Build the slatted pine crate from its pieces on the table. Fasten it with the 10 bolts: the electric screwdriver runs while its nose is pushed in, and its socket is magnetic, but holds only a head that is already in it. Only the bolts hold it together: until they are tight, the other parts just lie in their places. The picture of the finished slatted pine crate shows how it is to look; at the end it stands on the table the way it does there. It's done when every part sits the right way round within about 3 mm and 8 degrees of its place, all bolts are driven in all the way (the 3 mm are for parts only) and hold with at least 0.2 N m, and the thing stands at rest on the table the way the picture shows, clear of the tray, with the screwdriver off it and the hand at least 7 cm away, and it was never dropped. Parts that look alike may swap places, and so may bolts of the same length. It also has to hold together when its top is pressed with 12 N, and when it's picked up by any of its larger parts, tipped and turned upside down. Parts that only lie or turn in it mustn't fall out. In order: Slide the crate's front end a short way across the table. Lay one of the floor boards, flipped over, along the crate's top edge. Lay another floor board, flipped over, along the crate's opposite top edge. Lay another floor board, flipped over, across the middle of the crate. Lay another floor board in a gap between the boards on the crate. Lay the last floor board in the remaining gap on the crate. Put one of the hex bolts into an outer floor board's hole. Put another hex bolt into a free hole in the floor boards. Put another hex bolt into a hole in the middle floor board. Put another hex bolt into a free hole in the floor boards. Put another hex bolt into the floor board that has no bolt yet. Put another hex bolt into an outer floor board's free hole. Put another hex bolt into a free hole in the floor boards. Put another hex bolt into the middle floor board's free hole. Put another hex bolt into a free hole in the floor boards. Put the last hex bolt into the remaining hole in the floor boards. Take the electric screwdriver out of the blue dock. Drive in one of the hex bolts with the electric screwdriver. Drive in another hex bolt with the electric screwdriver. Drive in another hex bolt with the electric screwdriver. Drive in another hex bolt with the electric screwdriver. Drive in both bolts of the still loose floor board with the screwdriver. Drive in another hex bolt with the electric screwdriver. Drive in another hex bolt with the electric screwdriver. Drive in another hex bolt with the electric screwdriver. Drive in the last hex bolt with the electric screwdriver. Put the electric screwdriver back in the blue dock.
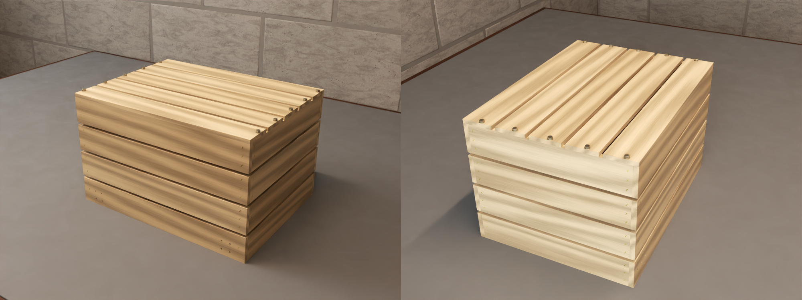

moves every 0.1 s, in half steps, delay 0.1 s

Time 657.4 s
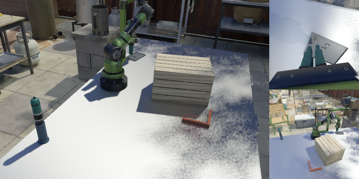C531 R497675679501600499499501600012e520580615

R496516504
R502510502500500500500
hold
R500500500
hold
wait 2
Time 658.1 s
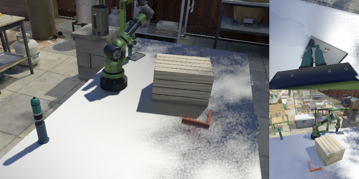C531 R497678680501600500498500600012e520582616

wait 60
R500504502
R502510502
R504514504500498500500
R506518504
R504518502
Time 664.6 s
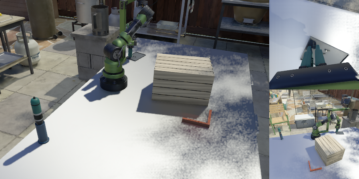C531 R498681681501600500497500600012e521583617

R502514500
R500508498
hold
hold
hold
R500500500500500500488
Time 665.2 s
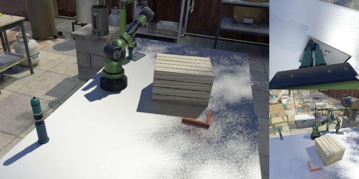C531 R498683680501600500497500600012e521584618

hold
hold
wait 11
R500498500
R500494500
R500490500
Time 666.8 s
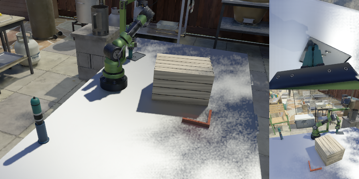C531 R498682680501600500497500600006e521584618

R500486500
R500482500
R500478500
R502478498500502500500
R508482496500504500500
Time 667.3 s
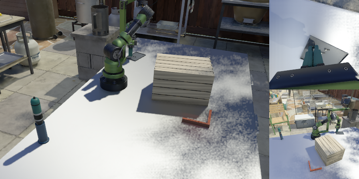C531 R498678680501600500497500600006e520581616

R521478489500510500500e507490478
R537470480500520500500
R554462469500530500500
R566456462500538500500
R574456454498542500500
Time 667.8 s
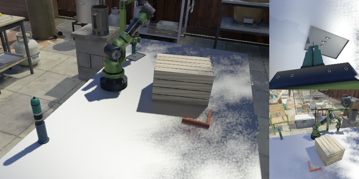C531 R510668674501600500520499598006e521575605

R577458448498544500500e501474438
R577458444500546500500
R575454442500546500500
R569456436498546500500
R562460430498548500500
